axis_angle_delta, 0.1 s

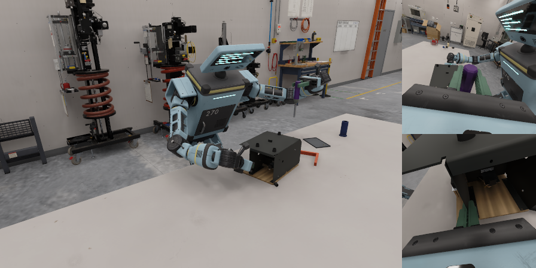R 567 -147 47, -18 85 -50, 98 20 0, 1. L 493 249 387, -9 -99 -8, -100 9 0, 27. Base. Camera 1352 -924 624, -79 50 -35, 54 84 -4

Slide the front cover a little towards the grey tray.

right position: 0.0 0.0 0.1
left position: 0.0 0.1 0.0; gripper: 0.0
base: 0.0 0.0 0.0
